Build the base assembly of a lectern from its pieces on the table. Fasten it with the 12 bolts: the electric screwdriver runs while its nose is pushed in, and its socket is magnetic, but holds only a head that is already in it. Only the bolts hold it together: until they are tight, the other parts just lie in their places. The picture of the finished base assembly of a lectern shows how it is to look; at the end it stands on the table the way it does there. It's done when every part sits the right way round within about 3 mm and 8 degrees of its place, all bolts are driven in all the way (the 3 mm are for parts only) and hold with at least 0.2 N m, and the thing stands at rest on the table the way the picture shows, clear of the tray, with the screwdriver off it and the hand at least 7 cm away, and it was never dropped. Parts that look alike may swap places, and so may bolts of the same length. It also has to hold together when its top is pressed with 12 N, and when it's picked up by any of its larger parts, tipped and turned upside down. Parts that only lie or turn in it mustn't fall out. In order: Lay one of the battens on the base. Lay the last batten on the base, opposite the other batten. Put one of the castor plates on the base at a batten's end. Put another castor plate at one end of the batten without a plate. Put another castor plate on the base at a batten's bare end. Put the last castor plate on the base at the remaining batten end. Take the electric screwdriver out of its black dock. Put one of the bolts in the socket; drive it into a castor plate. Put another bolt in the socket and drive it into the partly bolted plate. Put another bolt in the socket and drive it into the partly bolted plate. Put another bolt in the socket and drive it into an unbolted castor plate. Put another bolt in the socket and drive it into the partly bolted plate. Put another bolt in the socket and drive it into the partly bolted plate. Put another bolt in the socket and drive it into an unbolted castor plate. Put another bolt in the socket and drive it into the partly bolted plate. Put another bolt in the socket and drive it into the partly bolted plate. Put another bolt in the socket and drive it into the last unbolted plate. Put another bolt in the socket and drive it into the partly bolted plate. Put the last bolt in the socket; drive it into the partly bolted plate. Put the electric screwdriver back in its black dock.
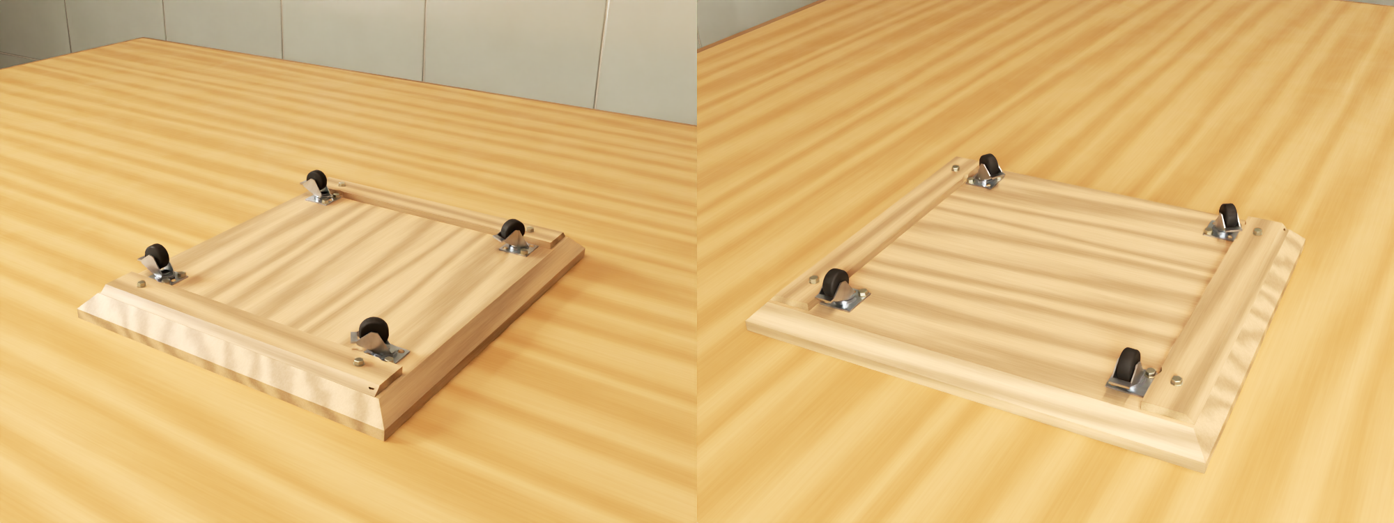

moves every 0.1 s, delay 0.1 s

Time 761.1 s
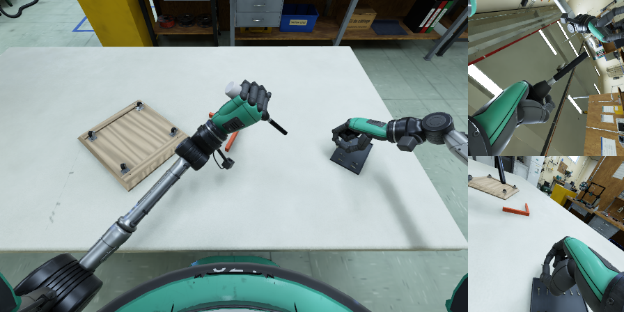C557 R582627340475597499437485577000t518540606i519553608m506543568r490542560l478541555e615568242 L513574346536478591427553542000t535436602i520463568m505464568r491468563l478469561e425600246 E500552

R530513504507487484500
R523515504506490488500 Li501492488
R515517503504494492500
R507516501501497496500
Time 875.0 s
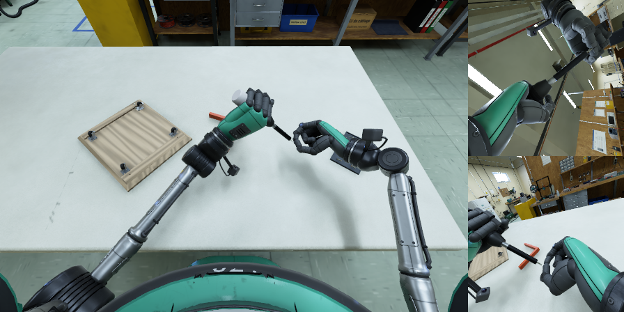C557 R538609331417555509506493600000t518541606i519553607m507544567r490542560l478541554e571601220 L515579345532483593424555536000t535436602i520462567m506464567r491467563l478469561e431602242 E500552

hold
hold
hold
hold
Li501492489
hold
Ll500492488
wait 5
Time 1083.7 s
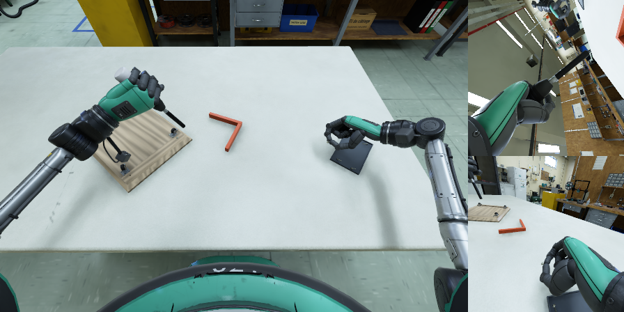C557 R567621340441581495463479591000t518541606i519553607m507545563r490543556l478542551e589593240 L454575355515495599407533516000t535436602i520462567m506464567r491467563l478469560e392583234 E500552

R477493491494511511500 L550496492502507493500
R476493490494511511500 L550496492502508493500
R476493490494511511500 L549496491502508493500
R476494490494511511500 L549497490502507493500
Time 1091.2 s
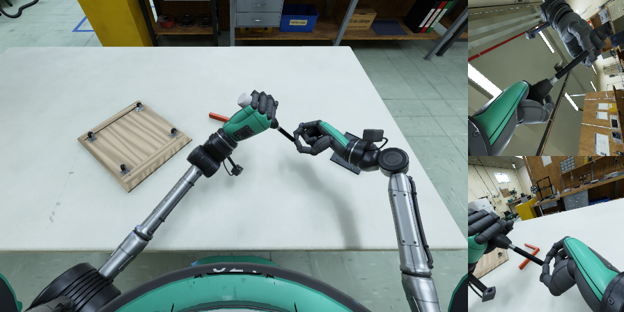C557 R538609331417555508505492600000t518540606i519553608m507545563r490543556l478542551e572600220 L517581346529486595424556532000t535436602i520462567m506464567r491467562l478469560e435602240 E500552

L497502501492493501500
L499500500
L500500500500499500500
hold
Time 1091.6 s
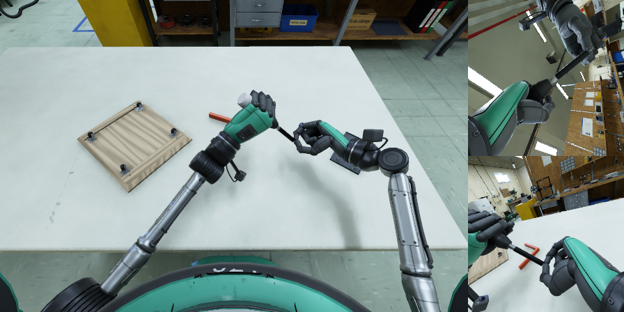C557 R538609331417555508505492600000t518540606i519553608m507545563r490543556l478542551e572600220 L516582346523492597422558523000t535436602i520462567m505464567r491467562l478469560e437603237 E500552

hold
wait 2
Rt500505497i500497498 Lr498491494
Rt500504497
Rt500503498l501500501
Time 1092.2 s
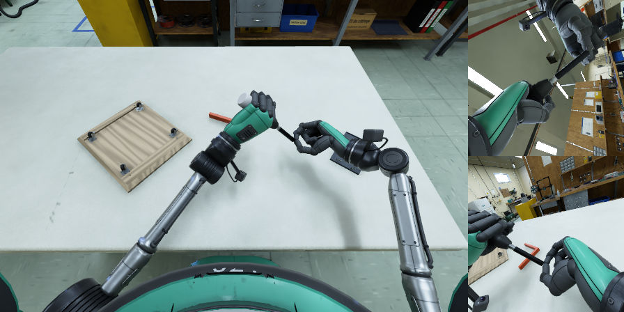C557 R538609331417555508505492600000t518541606i519553608m507545563r490543556l478542551e572600220 L516582346523492597422558523000t535436602i520462567m505464567r490467563l478469560e437603237 E500552

Ri500498499m499500501r500500501
Rm499500502r500500502l501499502 Lr499491493
Rm500500503r500499502
Rt500502499r500499502 Li501492489
Rm500500502l500500501 Lm500491494
Rr500500501l500500501 L499499500
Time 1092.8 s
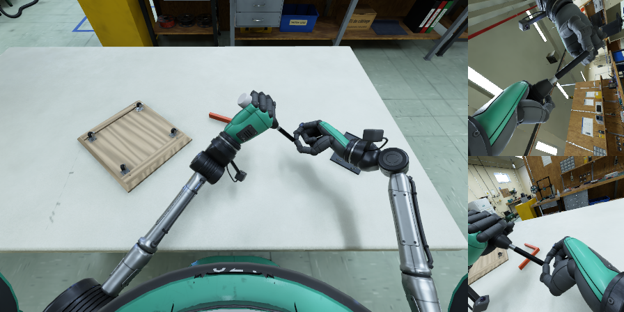C557 R538609331417555508505492600000t518541606i519553608m507544566r490542559l479541553e572600220 L516582346523492597422558523000t535436602i520462567m505464567r490467563l478469560e437603237 E500552

Rr500500501 L498498499
Rm500500501l501500501 L498497499
L498496500l500489488
Rr500500501 L497495500501502501500
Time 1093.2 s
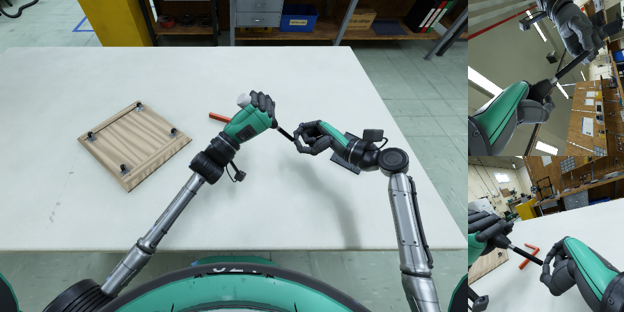C557 R538609331417555508505492600000t518540606i519553608m506544567r490542560l479541554e572600220 L516582346522492597422558523000t535436602i520462567m505464567r490467563l478469560e436603237 E500552

Ri500498499m500500501 L497492500505506501500
L498491499508508500500
L499491499509509500500r499491493
Rt500501500 L500492499508509500500
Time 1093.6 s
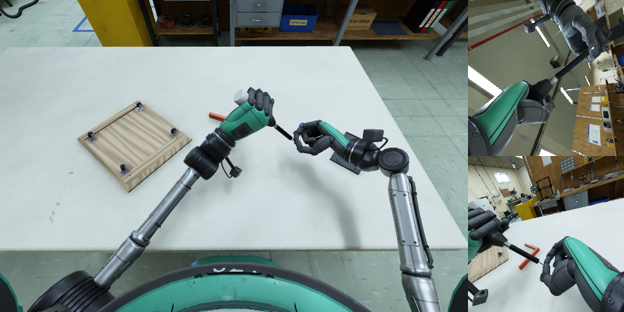C557 R538609331417555508505492600000t518541605i519553608m506544568r490542560l479541554e572600220 L515579346531483594424555535000t535436602i520462567m505463567r491467563l478468560e431602242 E500552

R500500499 Li500492489
R500500500 L500502500497497500500
R500499500
L501500499498498500500
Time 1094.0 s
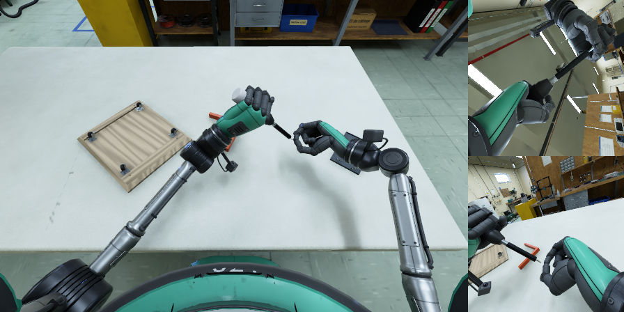C557 R538609331417555508505492600000t518541606i519553608m506544568r490542560l479541554e572600220 L515578345533481592425554538000t535436602i520462567m505463567r491467562l478468560e431602243 E500552

L500499500
hold
hold
hold
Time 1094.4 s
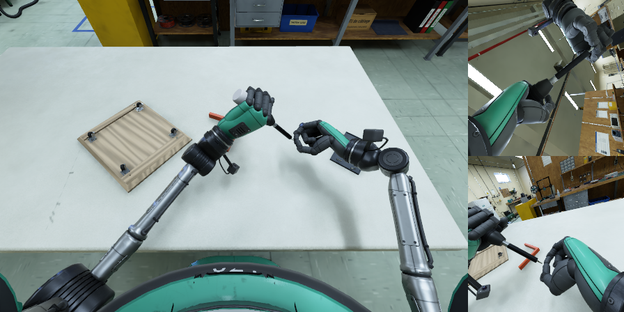C557 R538609331417555508505492600000t518541606i519553608m506544568r490542560l479541554e572600220 L515578346533481593425554538000t535436602i520462567m505463567r491467562l478468560e431602242 E500552

Lm500492494
hold
Ll499490489
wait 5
Ll499490488
hold
hold
hold
hold
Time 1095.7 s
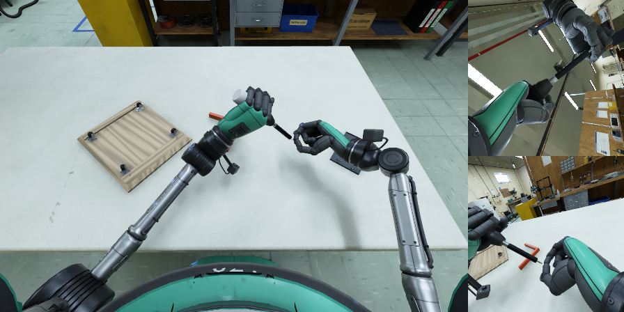C557 R538609331417555508505492600000t518541606i519553608m506544568r490542560l479541554e572600220 L515578346533481593425554538000t535436602i520462567m506464567r491467562l478468560e431602243 E500552

hold
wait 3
R500500500 L498497500
R501501500 L496495500l500490488
R502501500 L493492499
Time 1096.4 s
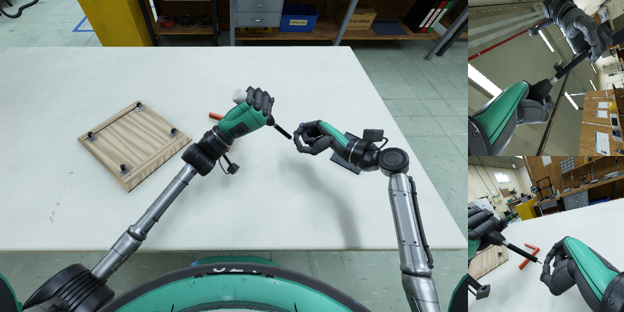C557 R538609331417555508505492600000t518541606i519553608m506544568r490542560l479541554e572600220 L515577346533481593425554538000t535436602i520462567m506464567r491467562l478468560e430601243 E500552

R502501500 L490489499
R502501500 L480490502499499502500
R503502500 L469492505498497504500
R504503500 L459497507498496505500
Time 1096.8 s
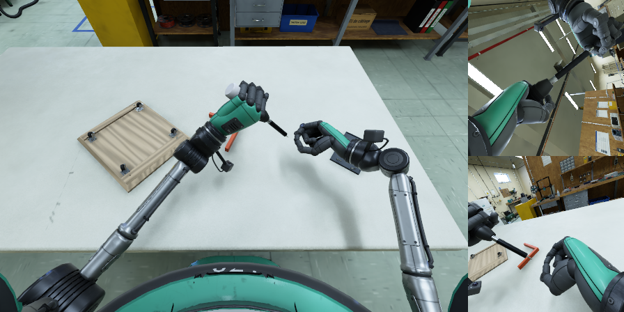C557 R539610331417555508505492600000t518541606i519553608m506544568r490542560l479541554e572600220 L508574346532482593423553536000t535436602i520462567m506464567r491467562l478468560e422600243 E500552

R505504500500501498500 L453501508498494506500m499492494
R508504500499502496500 L451503508497494507500
R511505500498503494500 L451503508497494508500
R513506500498503492500t500500499m500500501r500499501l500499501 L452503509497494508500
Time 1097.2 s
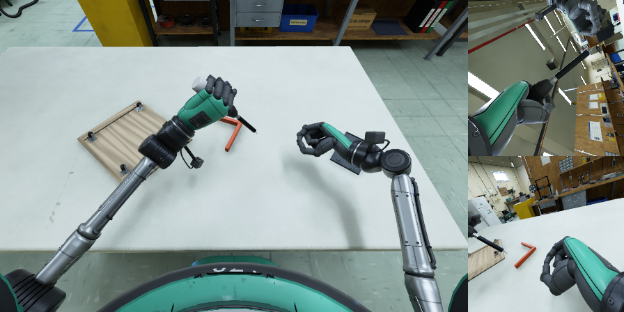C557 R543612332419558510507493600000t518541606i519553608m506544568r490542560l479541554e574600220 L488575350526488596416546529000t535436602i520462567m505464567r491467562l478468560e407594239 E500552

R513506500498503492500t500499500i500501500m500499503r500500502l500500502 L452503511497493507500
R513506500498504492500t500496501i500503500m500500505r499501503l500500502 L452504510497493507500
R513506500498504491500t500497501m500500505r499501503l500500502 L452505509497494507500
R513505500498503491500t500496501i499503501m500500502r500500502 L452504509497494508500
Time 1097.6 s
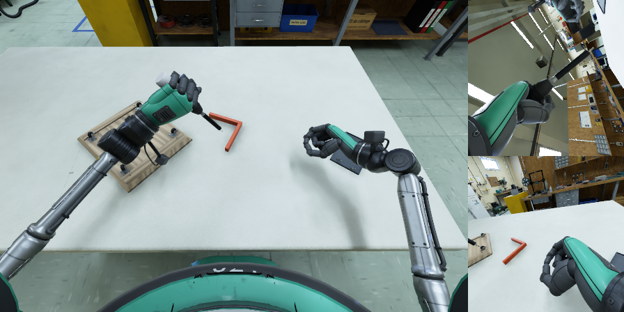C557 R549615332427568512512495599000t518539606i519555608m507543571r490542563l479540556e576599219 L466577354518495598409537519000t535436602i520462567m505464567r491467562l478468560e396586236 E500552

R513505500498503492500t500498500i499502500m500500502l500500502 L451504509497493508500
R512505500498504492500t500498500i499502500r500499501l500500502 L451503509497493507500
R512505500498504492500 L451503510497494507500
R512505500498504492500t500499500i500501500r500499501l500499501 L451503510497494508500
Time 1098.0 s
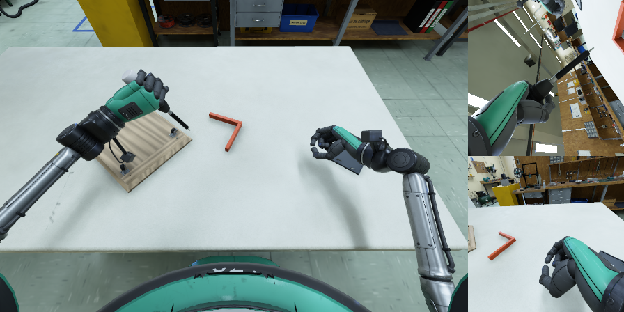C557 R554618332437577513516496599000t517537606i518557608m507544574r490541565l479540559e578598219 L445579358510500600404527509000t535436602i520462567m505464567r491467562l478468560e387578234 E500552

R513506501498504491500t500498500i500502500r500499501 L451504509497493508500r500491494
R513506501498503491500 L453503509497493507500
R513506501498503492500 L454503511497493507500m500492494
R513506501498504492500 L452503512497493508500
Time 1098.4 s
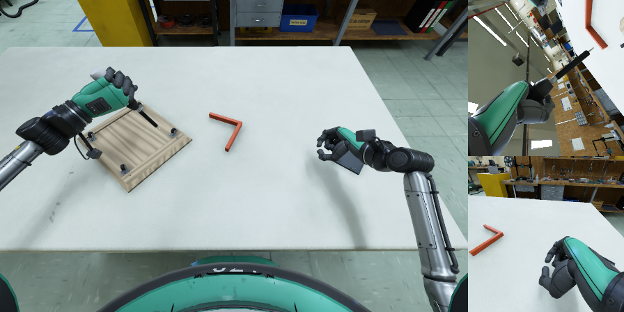C557 R561621332448584514521497598001t517535606i518559608m507544574r490540566l478539559e579598219 L423581362500504600401516499000t535436602i520462567m505464567r491467563l478468560e381570234 E500552

R512506500498504492500 L450504512497494508500r499491493
R512505500498503492500 L450504511497494507500
R513506501498503491500 L452504510497493507500
R513506502498504491500 L453504510497493508500
